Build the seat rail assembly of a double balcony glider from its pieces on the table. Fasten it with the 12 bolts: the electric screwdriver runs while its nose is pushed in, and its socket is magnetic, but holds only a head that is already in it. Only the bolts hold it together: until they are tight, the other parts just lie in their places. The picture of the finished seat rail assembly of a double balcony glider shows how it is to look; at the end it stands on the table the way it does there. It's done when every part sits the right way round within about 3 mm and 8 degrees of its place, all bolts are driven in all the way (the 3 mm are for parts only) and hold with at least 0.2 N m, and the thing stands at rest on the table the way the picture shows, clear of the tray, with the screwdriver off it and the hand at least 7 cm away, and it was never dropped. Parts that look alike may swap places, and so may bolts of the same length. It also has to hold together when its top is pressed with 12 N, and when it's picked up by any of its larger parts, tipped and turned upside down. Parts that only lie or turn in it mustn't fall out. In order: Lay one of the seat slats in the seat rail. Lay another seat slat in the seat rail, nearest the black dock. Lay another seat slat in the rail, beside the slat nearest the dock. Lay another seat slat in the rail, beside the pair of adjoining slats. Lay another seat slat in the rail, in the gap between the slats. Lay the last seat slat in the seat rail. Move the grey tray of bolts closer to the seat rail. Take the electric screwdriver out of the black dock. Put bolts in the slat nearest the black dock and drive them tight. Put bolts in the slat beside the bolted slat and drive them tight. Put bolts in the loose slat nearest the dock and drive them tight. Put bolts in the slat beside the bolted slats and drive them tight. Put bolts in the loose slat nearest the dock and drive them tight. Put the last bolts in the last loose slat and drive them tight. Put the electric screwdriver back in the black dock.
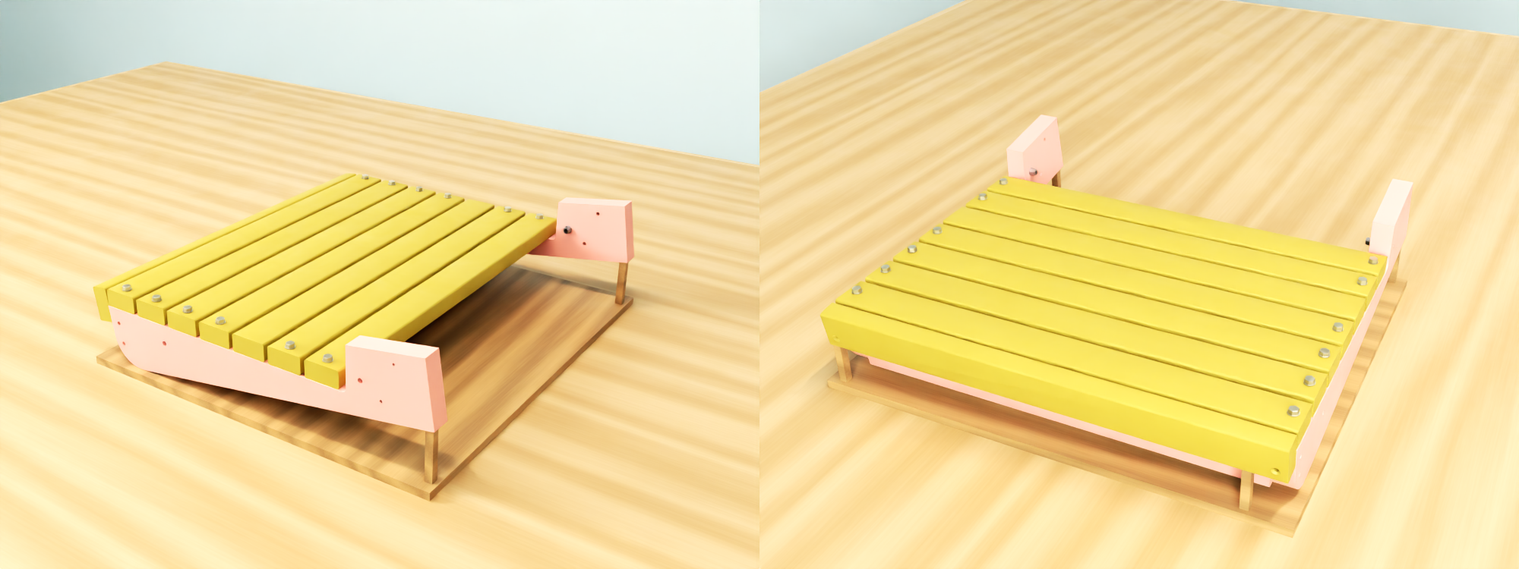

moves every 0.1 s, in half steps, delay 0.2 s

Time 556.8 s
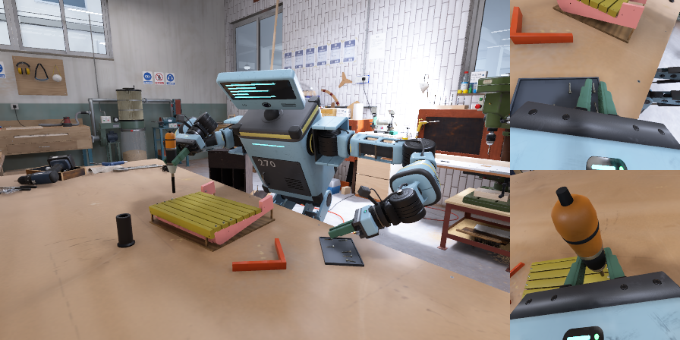C513 R425552495450556434420500561035e407550586 L553594447420550534539500592013e637544490

R499508502
R500506500
R500504500
R500504500
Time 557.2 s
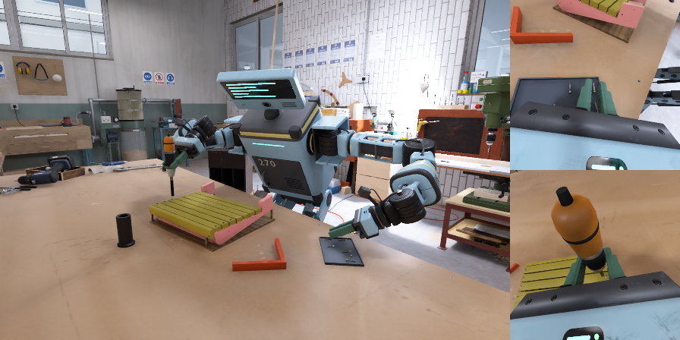C513 R424554495449556435421500561035e407550588 L553594447420550534539500592013e637544490

R500504500
R503502500
R503500500e499494502
hold
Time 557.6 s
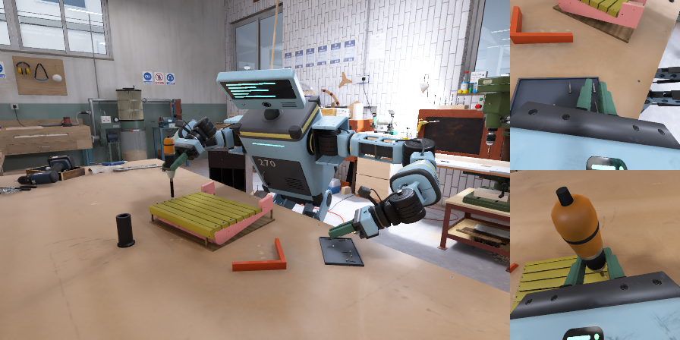C513 R424555495449556435421500561035e407551588 L553594447420550534539500592013e637544490

hold
hold
hold
hold
hold
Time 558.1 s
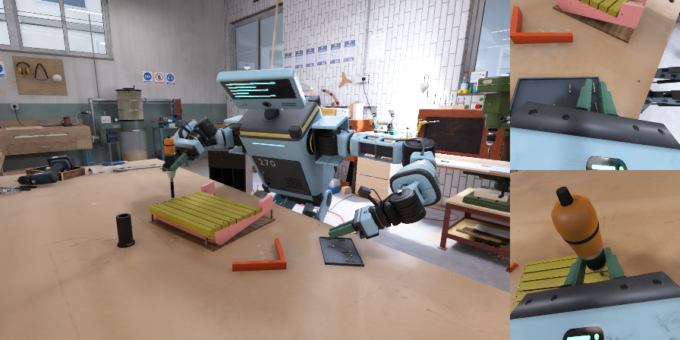C513 R424555495449556435421500561035e407550588 L553594447420550534539500592013e637544490

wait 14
R498502506
R496504509
R496502509
R497500508
R498500506
R499502504
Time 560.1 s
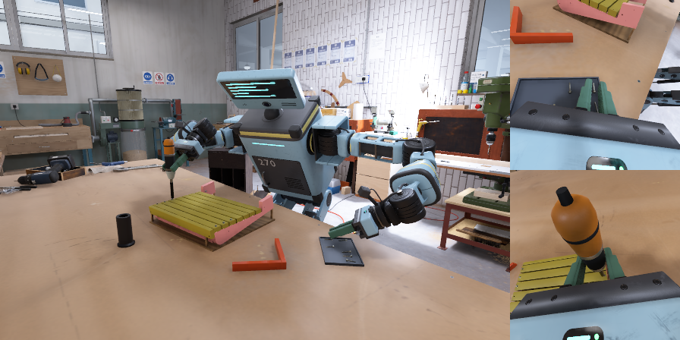C513 R423556497449556435421500561035e406551590 L553594447420550534539500592013e637544490

R499502502
R500504500
hold
hold
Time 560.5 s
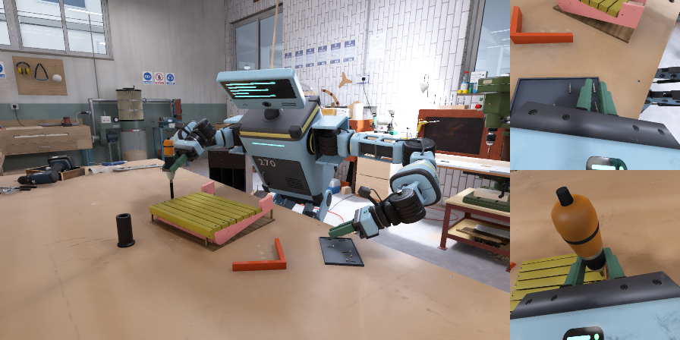C513 R423557497449556435421500561035e405551590 L553594447420550534539500592013e637544490

hold
hold
hold
hold
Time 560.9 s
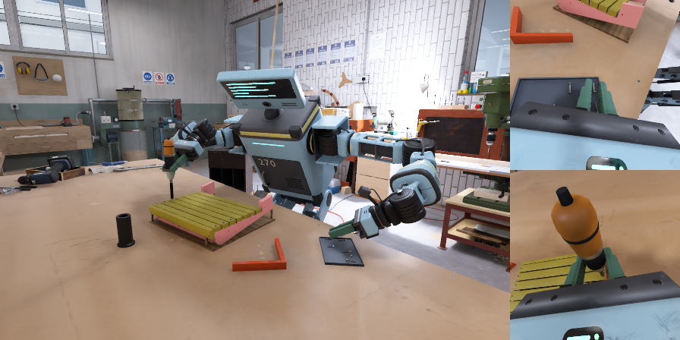C513 R423557497449556435421499561035e405551590 L554594447420550534539500592013e637544490

hold
hold
hold
hold
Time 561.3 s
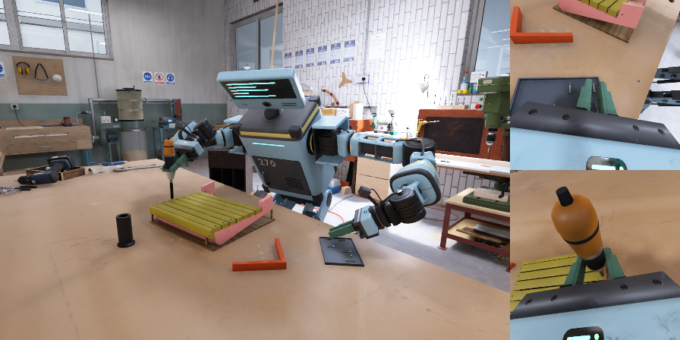C513 R423557497449556435421499561035e405551590 L554594447420550534539500592013e637544490

hold
hold
hold
hold
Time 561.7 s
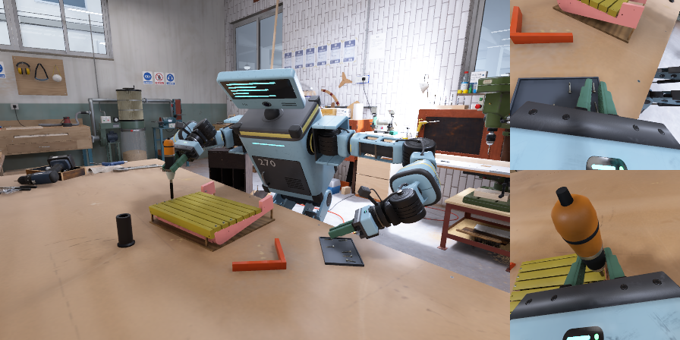C513 R423557497449556435421499561035e405551590 L554594447420550534539500592013e637544490

R500506500
hold
R500508500
hold
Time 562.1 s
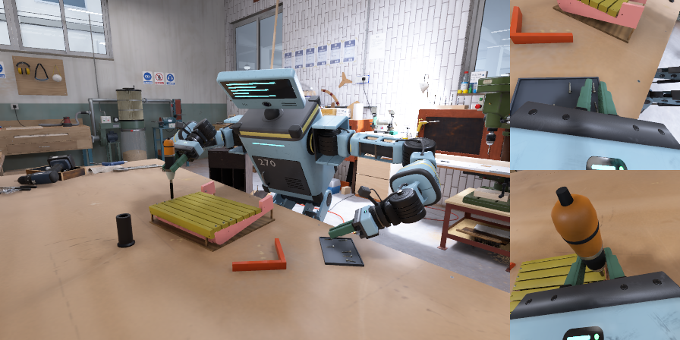C513 R423557497449556435421499561035e405551590 L554594447420550534539500592013e637544490

hold
R501508498
hold
R500506500
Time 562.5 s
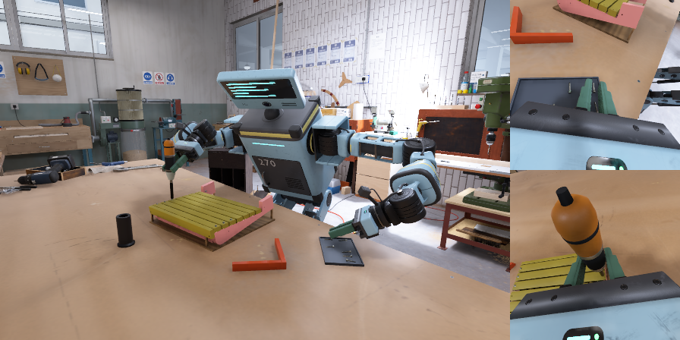C513 R423557497449555434421499561035e405552590 L554594447420550534539500592013e637544490

R500506500
R500508500
hold
R501508498
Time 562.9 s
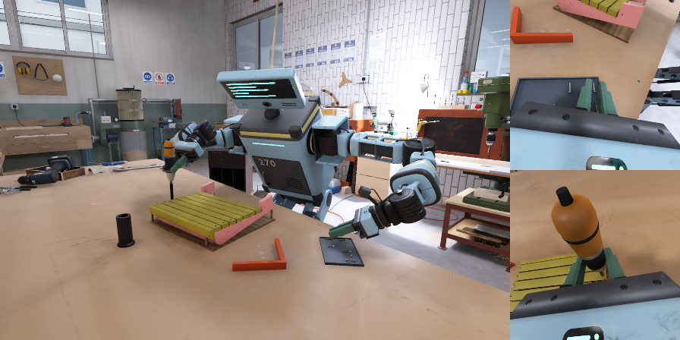C513 R423558497449556435421499561035e405552590 L554594447420550534539500592013e637544490

hold
R500508500
R500508500
hold
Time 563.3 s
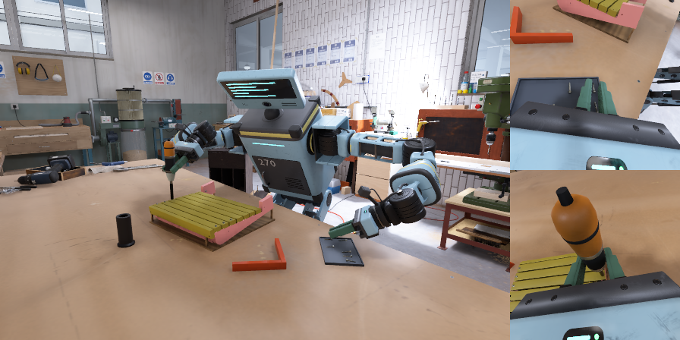C513 R423558497449556435421499561035e405552590 L554594447420550534539500592013e637544490

R501508498
R501510498
hold
hold
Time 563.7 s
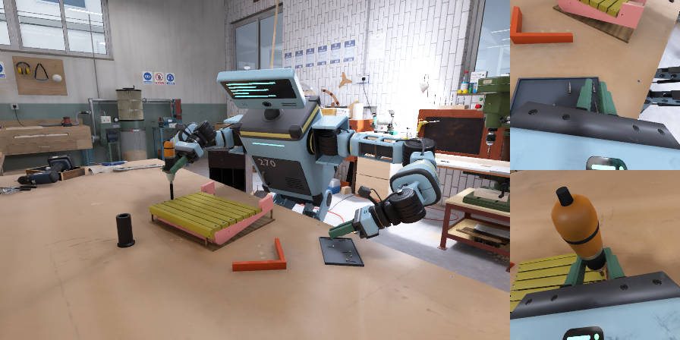C513 R423558497449556435421499561035e405552590 L554594447420550534539500592013e637544490

hold
hold
R500510500
hold
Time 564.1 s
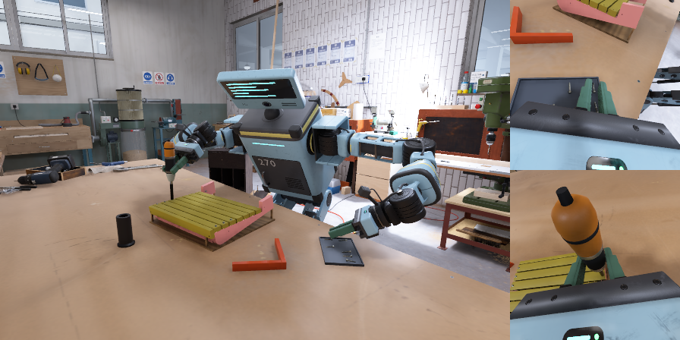C513 R423558497449556435421499561035e405552590 L554594447420550534539500592013e637544490

hold
hold
hold
hold
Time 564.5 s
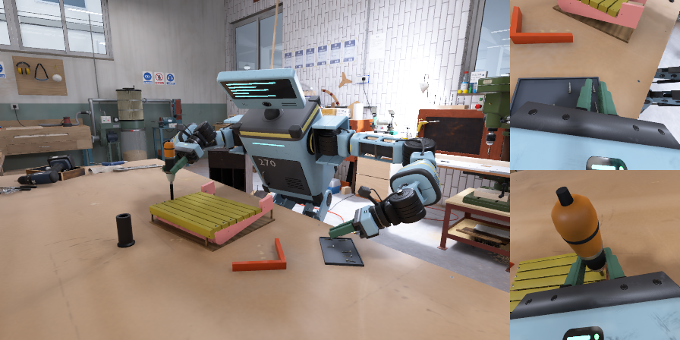C513 R423559497449555434421499561035e405552591 L554594447420550534539500592013e637544490

Re527580481
hold
hold
hold
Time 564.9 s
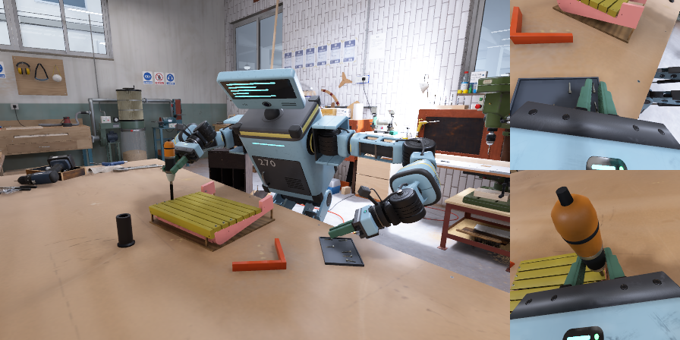C513 R423559497449555435421499561035e409562588 L554595447420550534539500592013e637544490

hold
R501510498
hold
hold
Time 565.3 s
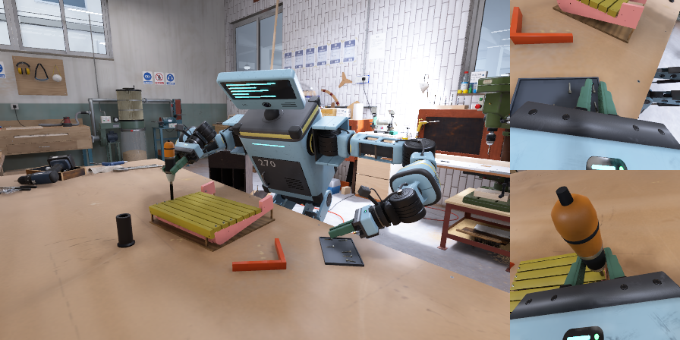C513 R423559497449555434421499561035e409562588 L554594447420550534539500592013e637544490

hold
hold
hold
R500510500
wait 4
Re511524496
R501508498
R501496498e500494497
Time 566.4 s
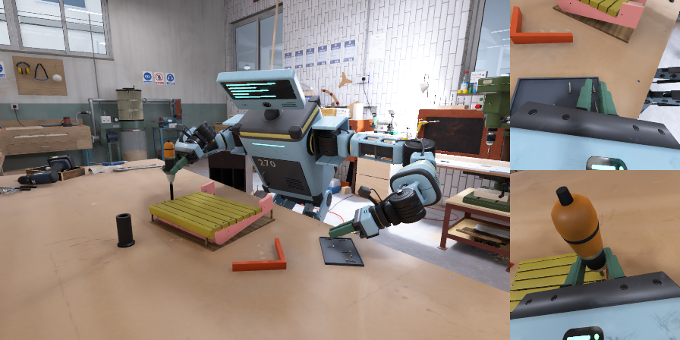C513 R423559497449555434421500561035e409564588 L554594447420550534539500592013e637544490

R500480500e488464499
R500472500e486454502
R502462501e487450500
R503474502
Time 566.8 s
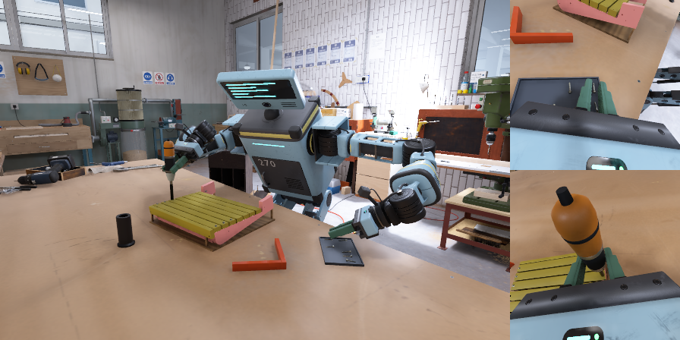C513 R423557497449557435421499561035e408559588 L553595447420550534539500592013e637544490

hold
R500496500
hold
hold
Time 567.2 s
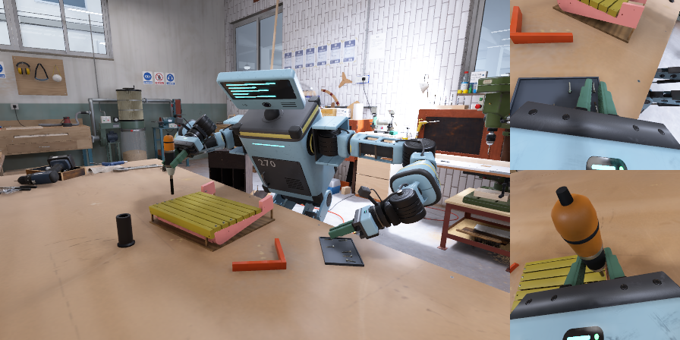C513 R423553497449557435421500561035e407555587 L553594447420550534539500592013e637544490

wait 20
L500502503
L499506504502498501500
L499508504
L499508502
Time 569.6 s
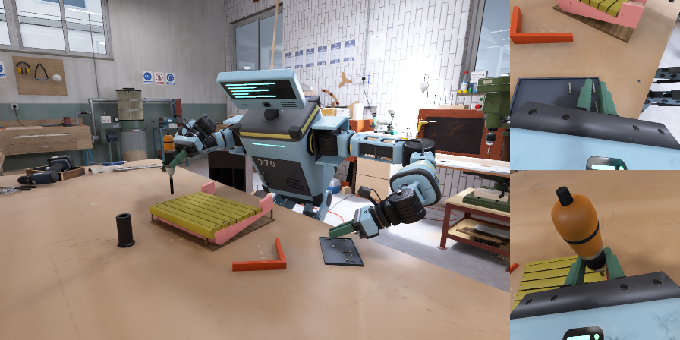C513 R423553497449556435421500561035e407555587 L553595447420550534539500592013e637544491

hold
L501504498
L500502497
L498500496
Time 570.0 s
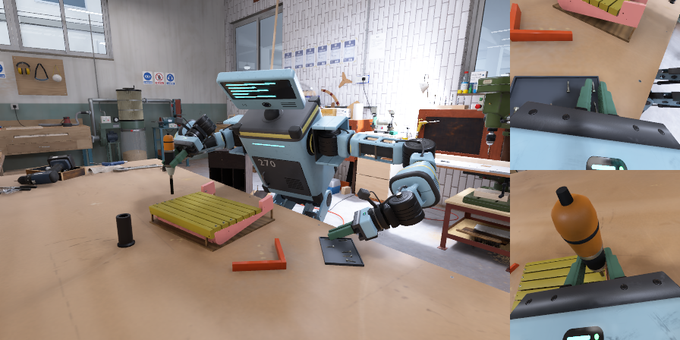C513 R423553497449556435421500561035e407555587 L553596447420550533538499593013e637544490

L498500496
L500500497
L501502498
L501506498
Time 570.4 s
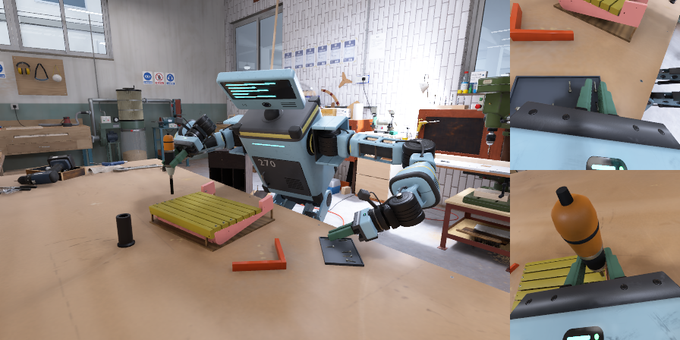C513 R423553497449556435421500561035e407555587 L553596447420550533538499592013e636544490

L500508500
L502508501
L502506501
hold
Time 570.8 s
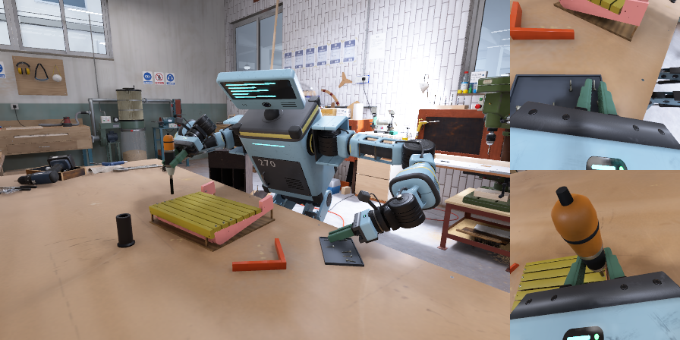C513 R423553497449556435421500561035e407555587 L553598446420550533538499592013e636545490

L500500500
hold
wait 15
L500500500500500500487
hold
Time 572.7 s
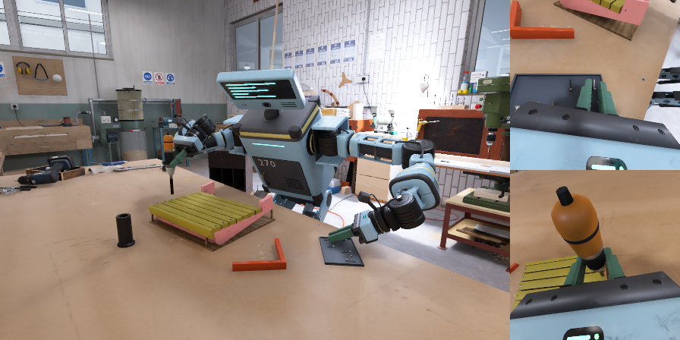C513 R423553497449556435421500561035e407555587 L553598446420550533538499592013e636545489

L502498501
hold
hold
L500500500
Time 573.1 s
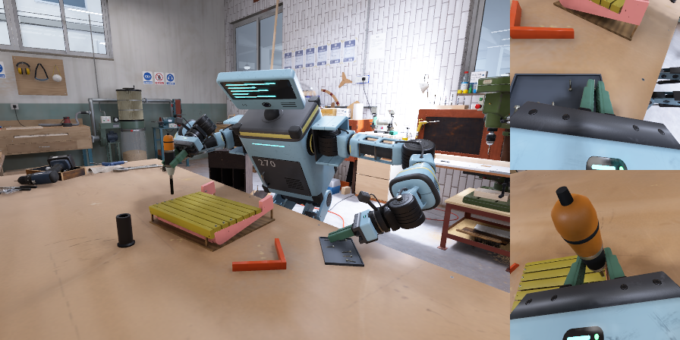C513 R423553497449556435421500561035e407555587 L553597447420550533538499592006e636545490

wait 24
R500494503 L500496500
R496480509500498500500e489478511 L499480502
R490468523500494500500e478462529 L495460504497502500500
R478466551500488500500 L480442513490510500500
R472472577500484500500 L463436522483518499500
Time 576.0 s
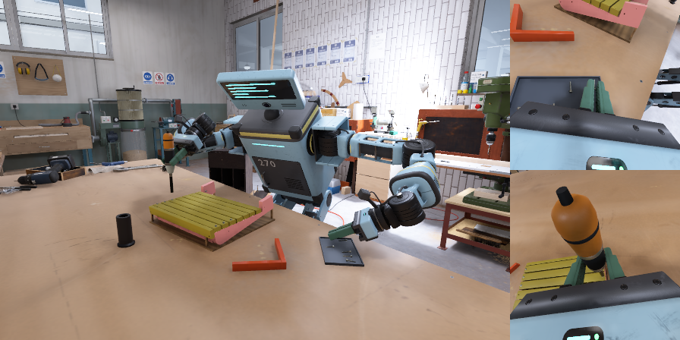C513 R422549499451557434420499560035e405551590 L553593447420550533538500592006e637544490

R465480592500480500500 L450446529478524499500
R463486595500478500500 L443460532477526497500
R459494597500478500500 L442468533474526498500
R457500596500478500500 L443470535476526499500
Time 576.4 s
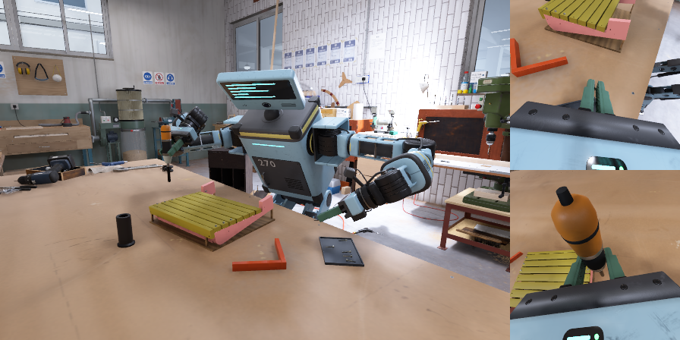C513 R415545518460556428412499548035e398550613 L543582452427556538553513584006e635543488

R456502597500476500500 L442476536476526499500
R458500594500476500500 L440482535474526498500
R464498586500480500500 L440486532474526498500e459492471
R471496574500484500500 L441488531476526499500
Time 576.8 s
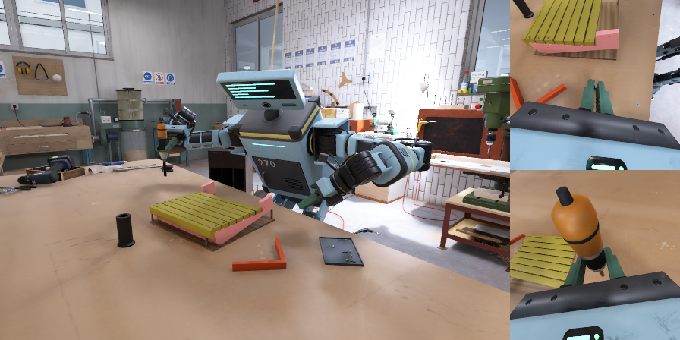C513 R405545538473557422405499532035e398549647 L530576460435565540568527568006e628543483

R477498553500488500500 L444488527476524499500
R483500535500492500500 L444490527474526498500
R492500517 L442490529474526498500
R496498505 L439490534474526498500
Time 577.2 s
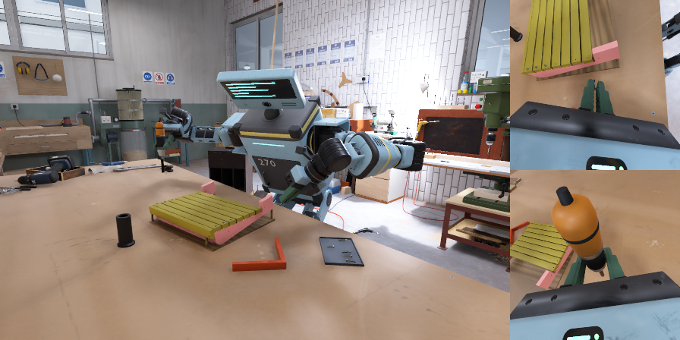C513 R400545550481557420403499523035e406541667 L517574466444573538580537547006e618541476

L440492535476526499500e441484475
L442494533476526499500
L441494531474526498500
L440494529474526498500
